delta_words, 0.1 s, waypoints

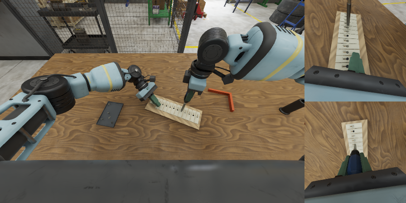R 159 345 276, 0 100 0, -29 0 -96, 28. L 32 470 311, 63 64 -45, -58 0 -81, 0. Base. Head 0 55. Camera 1261, 0 82 57, 100 0 0

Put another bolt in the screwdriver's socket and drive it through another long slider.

R left 2 down 2 ccw 1 close 28 L down 2 tipaway 0 open 4 B500500500 E498499
